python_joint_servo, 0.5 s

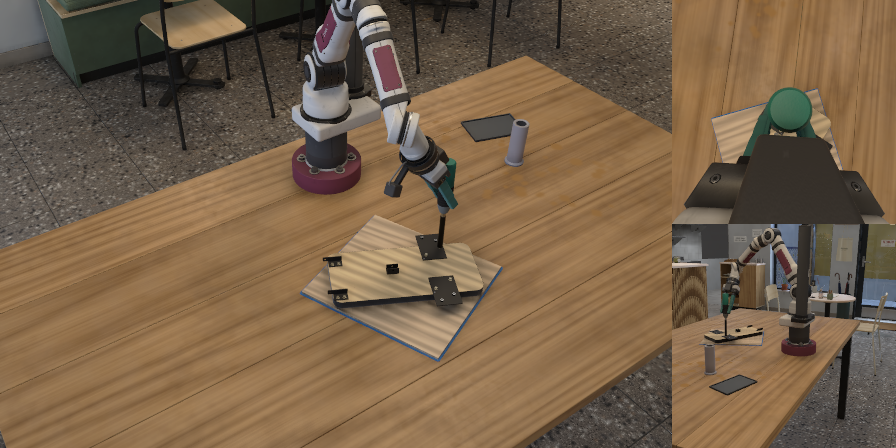R joints 13 29 102 14 73 -145, 389 32 168, -1 50 -86, 100 3 1, 30. Camera 1183 -754 1045, -63 42 -65, 55 83 0
arm.servo_j([0.229, 0.502, 1.785, 0.240, 1.266, -2.532])
arm.gripper.move(0.030)

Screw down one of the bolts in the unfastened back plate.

arm.servo_j([0.214, 0.501, 1.790, 0.241, 1.257, -2.516])
arm.gripper.move(0.000)
